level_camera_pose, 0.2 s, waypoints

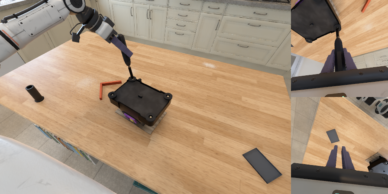R 403 307 103, 2 97 25, -100 0 8, 16. L -80 319 569, 56 79 26, -54 10 83, 28. Base. Head 25 47. Camera 596, 0 73 68, 100 0 0
R601577276502597525400500508016 L480580392556579526446510583028 B500500500 E500500

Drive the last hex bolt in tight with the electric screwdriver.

L480580392556579526446511583018
